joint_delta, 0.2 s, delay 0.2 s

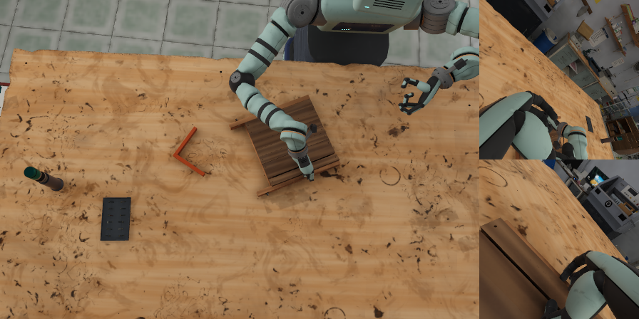R joints 71 52 -29 96 87 -92 47, 656 -177 30, -4 4 -100, 90 44 -1, 20, tips 13 17 91, 14 61 91, 6 37 55. L joints 127 88 -71 126 104 -33 150, 506 38 359, 0 -100 0, -87 0 50, 25, tips 13 -13 91, 13 -65 92, 5 -36 62. Torso joints 80. Base. Camera 1000 -395 1466, -25 -1 -97, -5 100 1

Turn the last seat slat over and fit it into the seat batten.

R512505499505513488513502t500500500i499503501m500500507 L500501500501500500500500t499500500i500500500m500499500
